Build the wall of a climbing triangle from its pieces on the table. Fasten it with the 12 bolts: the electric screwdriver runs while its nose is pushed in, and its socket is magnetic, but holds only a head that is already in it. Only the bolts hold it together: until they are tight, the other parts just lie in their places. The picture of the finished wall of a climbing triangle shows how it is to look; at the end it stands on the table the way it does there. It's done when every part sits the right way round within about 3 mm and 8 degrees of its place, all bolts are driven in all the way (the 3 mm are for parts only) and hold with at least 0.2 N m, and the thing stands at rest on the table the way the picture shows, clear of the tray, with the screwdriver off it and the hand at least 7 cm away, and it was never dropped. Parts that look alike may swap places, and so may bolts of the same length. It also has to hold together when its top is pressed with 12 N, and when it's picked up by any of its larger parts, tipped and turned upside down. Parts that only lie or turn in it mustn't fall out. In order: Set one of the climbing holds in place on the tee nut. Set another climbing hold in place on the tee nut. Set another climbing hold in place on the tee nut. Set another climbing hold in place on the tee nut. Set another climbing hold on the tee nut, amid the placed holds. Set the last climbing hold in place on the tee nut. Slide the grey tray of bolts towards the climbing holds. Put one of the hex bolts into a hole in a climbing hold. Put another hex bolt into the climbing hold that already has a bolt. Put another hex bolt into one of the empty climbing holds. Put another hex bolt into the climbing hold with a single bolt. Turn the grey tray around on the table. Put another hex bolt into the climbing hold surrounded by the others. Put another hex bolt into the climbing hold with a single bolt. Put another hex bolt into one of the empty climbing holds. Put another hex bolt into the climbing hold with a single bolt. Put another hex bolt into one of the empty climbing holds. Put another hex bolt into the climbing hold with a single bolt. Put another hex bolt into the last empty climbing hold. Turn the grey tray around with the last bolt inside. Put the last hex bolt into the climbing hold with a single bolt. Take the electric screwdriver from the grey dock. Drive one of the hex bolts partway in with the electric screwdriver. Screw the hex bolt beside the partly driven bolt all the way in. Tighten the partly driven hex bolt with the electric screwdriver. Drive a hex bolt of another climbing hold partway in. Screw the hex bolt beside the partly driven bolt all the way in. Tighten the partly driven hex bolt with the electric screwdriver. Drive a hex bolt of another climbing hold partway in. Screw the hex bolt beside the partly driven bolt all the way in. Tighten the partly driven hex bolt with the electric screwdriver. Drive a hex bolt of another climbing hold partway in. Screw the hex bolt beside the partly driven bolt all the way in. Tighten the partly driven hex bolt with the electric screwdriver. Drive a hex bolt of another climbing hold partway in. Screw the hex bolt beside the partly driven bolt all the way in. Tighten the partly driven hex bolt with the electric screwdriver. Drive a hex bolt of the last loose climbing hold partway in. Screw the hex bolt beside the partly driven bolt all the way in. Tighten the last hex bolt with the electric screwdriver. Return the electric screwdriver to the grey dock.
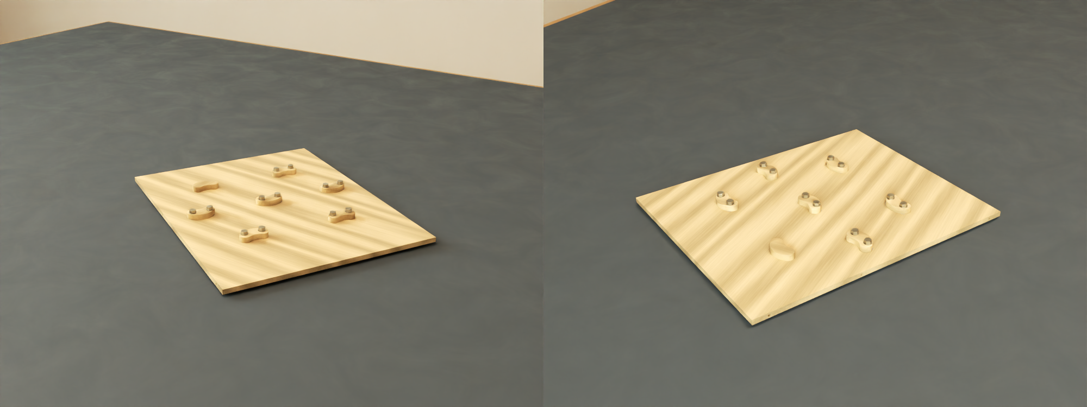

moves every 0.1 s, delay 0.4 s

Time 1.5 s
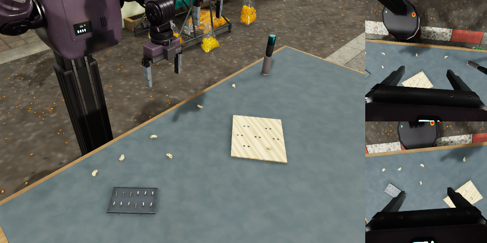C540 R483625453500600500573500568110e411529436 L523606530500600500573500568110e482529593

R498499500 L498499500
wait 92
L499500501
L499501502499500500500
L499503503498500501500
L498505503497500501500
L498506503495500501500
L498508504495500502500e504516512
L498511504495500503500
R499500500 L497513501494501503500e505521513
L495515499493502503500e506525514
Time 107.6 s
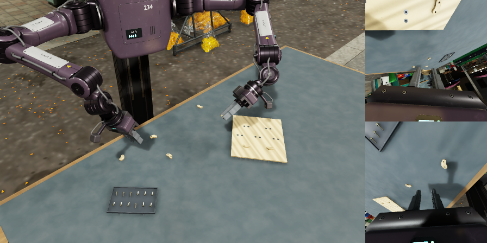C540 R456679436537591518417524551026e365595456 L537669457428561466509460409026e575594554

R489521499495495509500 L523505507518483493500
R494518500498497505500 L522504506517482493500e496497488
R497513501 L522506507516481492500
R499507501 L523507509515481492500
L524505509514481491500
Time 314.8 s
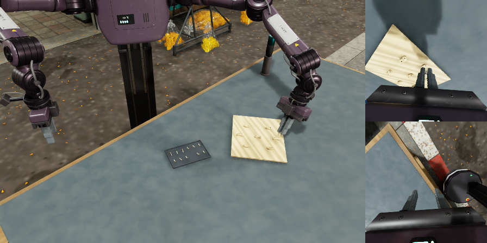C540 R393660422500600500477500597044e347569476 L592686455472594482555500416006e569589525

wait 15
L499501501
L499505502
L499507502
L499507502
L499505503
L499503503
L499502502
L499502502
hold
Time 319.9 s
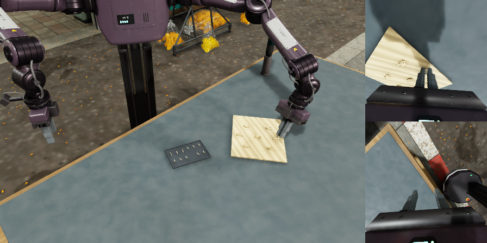C540 R393660422500600500477500597044e347569476 L592691455472594481555500416006e569591524

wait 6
L499500501
L499501501
L499502501
hold
L499501500
hold
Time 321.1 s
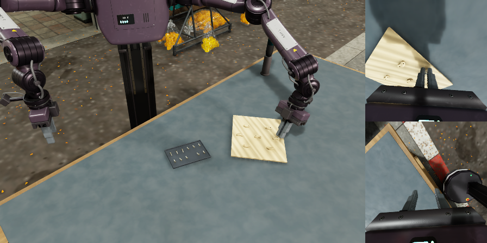C540 R393660422500600500477500597044e347569476 L592692455472594482555500416006e568592524

hold
hold
hold
hold
hold
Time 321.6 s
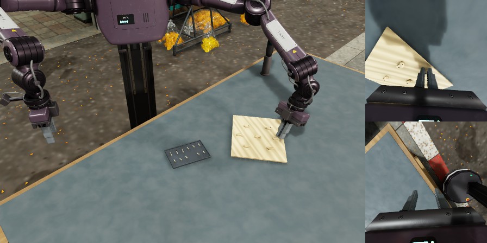C540 R393660422500600500477500597044e347569476 L592692455472594482555500416006e568592523

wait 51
L500500502500500500515
L500500502500500500507
hold
hold
hold
hold
hold
L498494501
L498489501
L498480501499500499500
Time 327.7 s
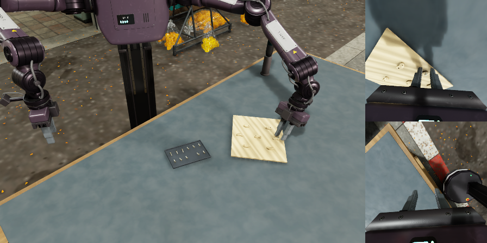C540 R393660422500600500477500597044e347569476 L592693455471594482555500416013e568593523

L496472501499501498500
L488475499496505496500
L478484498493510494500
L469492496490513491500
L462497493488515488500
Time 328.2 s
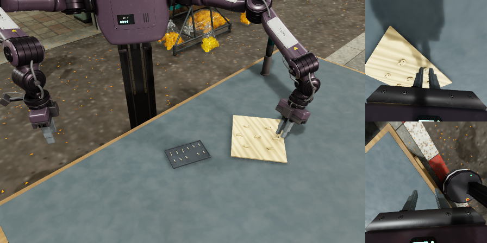C540 R393660422500600500477500597044e347569476 L592688455472594481555500416013e569590526

L457498492487517487500e505496519
L455497492487518486500
L456497494488517485500
L459497495489517485500
L461498495489517484500
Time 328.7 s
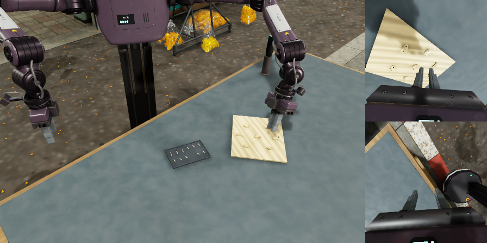C540 R393660422500600500477500597044e347569476 L579681453481594472536480409013e575584540

L460500496490516483500
L460500496491515483500e497500485
L461500494491516482500
L461499494491516481500
L460499495492515481500
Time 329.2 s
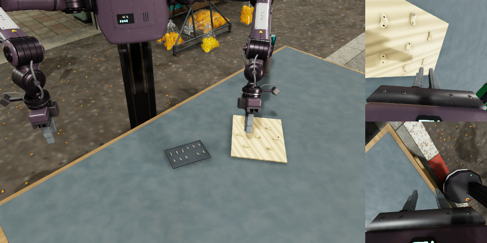C540 R393660422500600500477500597044e347569476 L556680448496589455496455411013e576584545

L460499494493514481500
L461499492493513480500e481502458
L461498493494513479500
L460497493494513478500
L460498494495512478500
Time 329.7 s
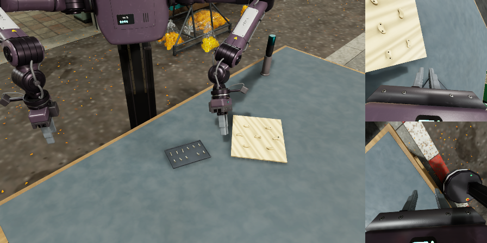C540 R393660422500600500477500597044e347569476 L534680445511579440454451426013e573585535

L460498494496511478500
L460498496496510478500
L462498498496509479500
L470504499497507483500
L479512499498505487500
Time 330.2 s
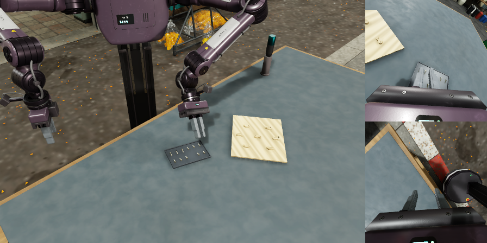C540 R392660422500600500477500597044e347569476 L512679441523565428421470447013e560588512

L489517499499503492500
L497518499
L500517500
L500514500
L500509500
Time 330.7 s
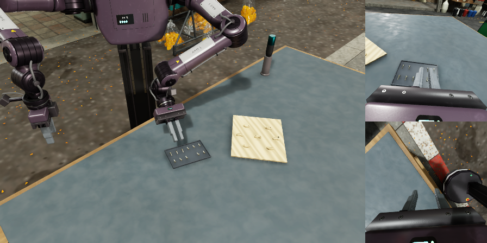C540 R392660422500600500477500597044e347569476 L494681439532551420408498461013e543605500

hold
hold
hold
hold
hold
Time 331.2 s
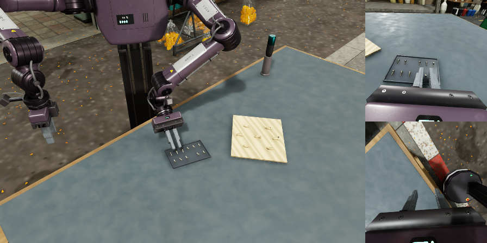C540 R392660422500600500477500597044e347569476 L492690438533550420407500462013e537605496

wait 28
L500501501
L501504501499500500500
L501506501
L500506501
L500504501
hold
hold
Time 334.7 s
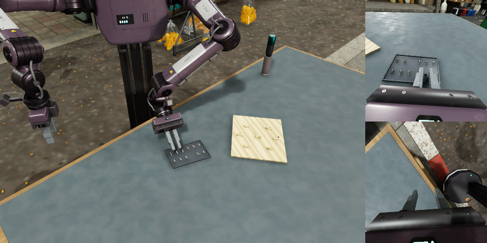C540 R392660422500600500477500597044e347569476 L493691438533550420407500462013e536605495

L501500501
hold
hold
hold
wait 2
L500500501500500500497
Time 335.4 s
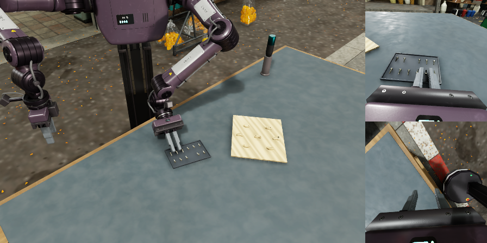C540 R392660422500600500477500597044e347569476 L493693437533549419407500462013e534605495

hold
L501500501500500500497
L501500502500500500506
hold
L500500501501500500506
hold
L501500501
L501500501500500500506
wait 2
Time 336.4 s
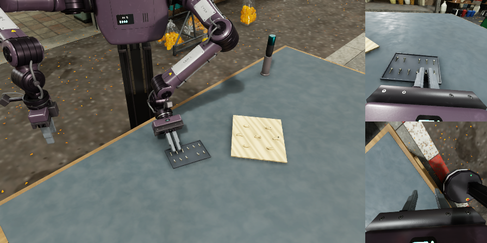C540 R392660422500600500477500597044e347569476 L492693438533549420407500462010e534605495

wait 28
L501499501500500500490
L501494502
L501486501
L501475501500500500500
L504469502502500499500
L515473503507502497500
L526481504512504494500e524485512
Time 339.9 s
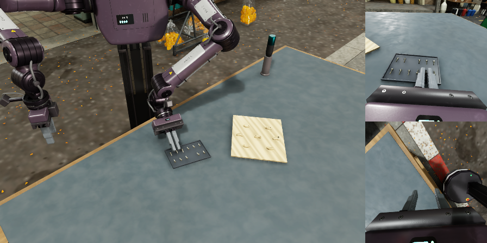C540 R392660422500600500477500597044e347569476 L493691438533550420407500462006e535605495

L536491506517506492500
L543498508521508491500
L546502509523509491500
L547503509523510492500
L548503508523510493500
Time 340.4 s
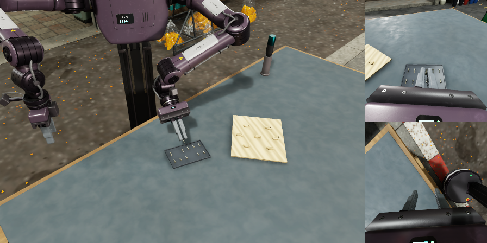C540 R392660422500600500477500597044e347569476 L503679439533561428406514469006e550599503

L547501506522511494500
L547502506522512495500
L547502507522512496500
L547502508522513497500
L546501509523513498500
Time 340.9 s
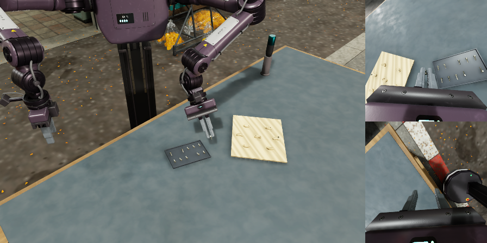C540 R392660422500600500477500597044e347569476 L526680443532580450406535495006e560587511

L545500509522513498500
L545499510522514499500
L545498511522515501500
L545498510522514502500
L544499509521514502500
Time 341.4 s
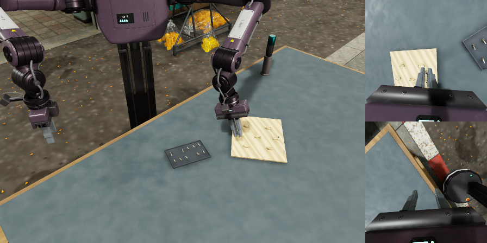C540 R393660422500600500477500597044e347569476 L552681447528594480412534533006e565581517

L540500508519513503500
L533505507515510503500
L523509505510508502500
L513511504505505500500
L505509503502502500500
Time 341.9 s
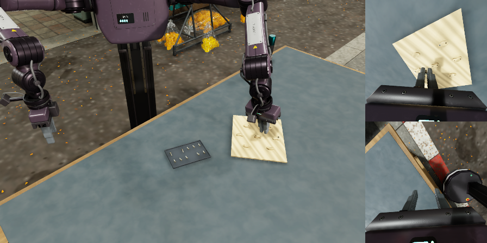C540 R393660422500600500477500597044e347569476 L577681452524596513425510565006e559580510

L501505503
hold
hold
hold
hold
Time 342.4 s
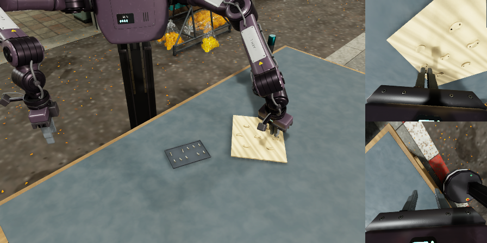C540 R393660422500600500477500597044e347569476 L585686453523594524431498573006e549588501

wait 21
L499502503
L499506503
L499507503
L498505503
L498503502
L499502502
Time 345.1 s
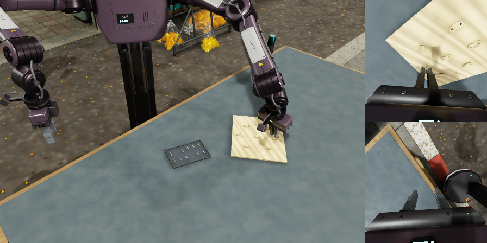C540 R393660422500600500477500597044e347569476 L585687453523594524431498573006e549589501

L499501503
L499501503
hold
hold
hold
